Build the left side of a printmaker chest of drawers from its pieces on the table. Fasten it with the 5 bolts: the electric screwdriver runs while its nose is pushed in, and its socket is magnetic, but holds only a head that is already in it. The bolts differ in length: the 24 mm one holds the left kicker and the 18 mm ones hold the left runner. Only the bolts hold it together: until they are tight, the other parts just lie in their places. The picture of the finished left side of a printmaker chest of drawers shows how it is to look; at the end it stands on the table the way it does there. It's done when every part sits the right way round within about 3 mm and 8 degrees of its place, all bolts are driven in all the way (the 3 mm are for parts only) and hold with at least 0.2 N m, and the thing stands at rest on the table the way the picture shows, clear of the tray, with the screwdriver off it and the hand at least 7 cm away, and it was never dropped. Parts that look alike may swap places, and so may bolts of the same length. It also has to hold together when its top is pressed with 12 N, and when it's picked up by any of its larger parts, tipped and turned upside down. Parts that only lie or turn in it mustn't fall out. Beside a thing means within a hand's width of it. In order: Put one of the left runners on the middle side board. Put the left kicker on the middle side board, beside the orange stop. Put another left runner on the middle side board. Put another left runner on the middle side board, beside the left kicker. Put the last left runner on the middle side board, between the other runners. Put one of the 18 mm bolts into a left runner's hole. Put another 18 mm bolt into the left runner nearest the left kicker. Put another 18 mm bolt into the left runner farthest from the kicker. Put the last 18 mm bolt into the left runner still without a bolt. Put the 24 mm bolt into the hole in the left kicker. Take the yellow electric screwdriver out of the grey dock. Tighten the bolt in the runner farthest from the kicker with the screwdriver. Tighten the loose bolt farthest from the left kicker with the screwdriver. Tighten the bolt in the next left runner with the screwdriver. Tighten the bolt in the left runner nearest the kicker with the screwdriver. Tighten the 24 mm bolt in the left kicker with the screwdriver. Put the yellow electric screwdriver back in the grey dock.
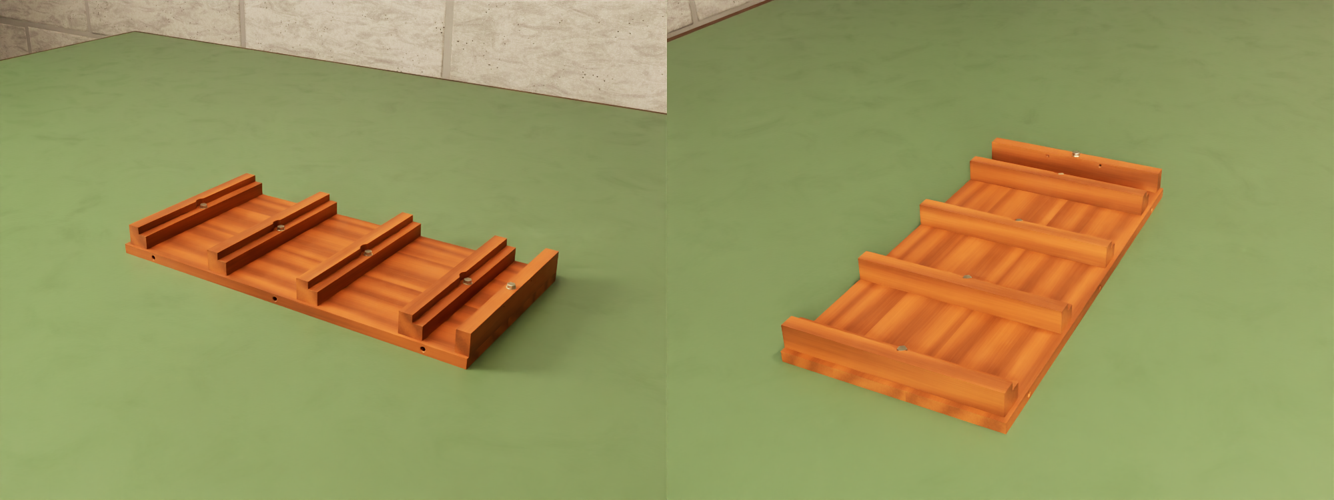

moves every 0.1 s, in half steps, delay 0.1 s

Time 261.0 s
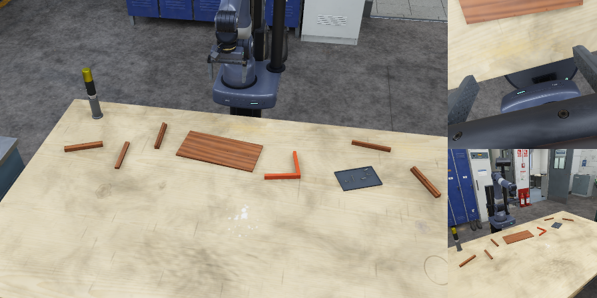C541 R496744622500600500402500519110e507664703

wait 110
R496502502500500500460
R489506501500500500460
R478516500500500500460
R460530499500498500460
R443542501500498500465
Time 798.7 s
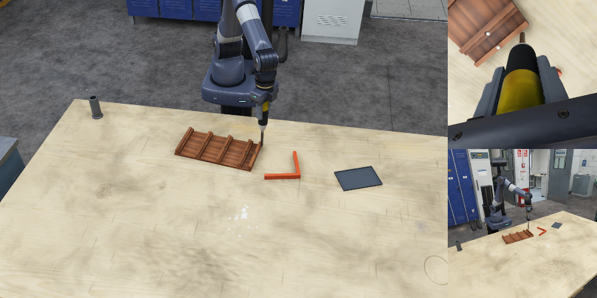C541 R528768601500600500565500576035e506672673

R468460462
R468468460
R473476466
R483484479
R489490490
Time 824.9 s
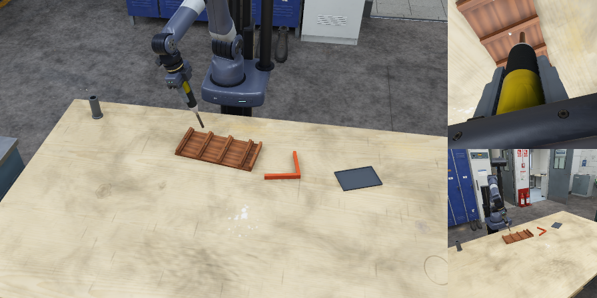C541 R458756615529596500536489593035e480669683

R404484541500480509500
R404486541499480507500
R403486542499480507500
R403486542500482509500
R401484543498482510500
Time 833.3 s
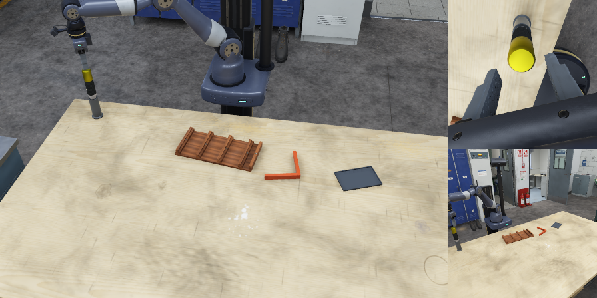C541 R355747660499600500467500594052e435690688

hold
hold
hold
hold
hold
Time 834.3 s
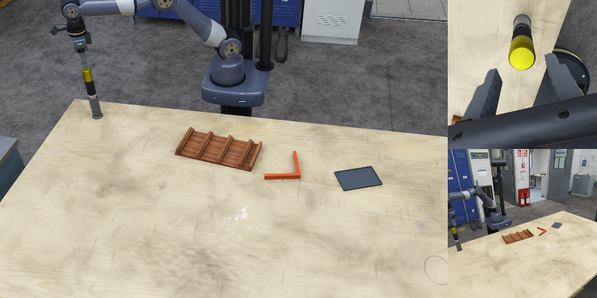C541 R355747659500600500467500594052e435690688

done
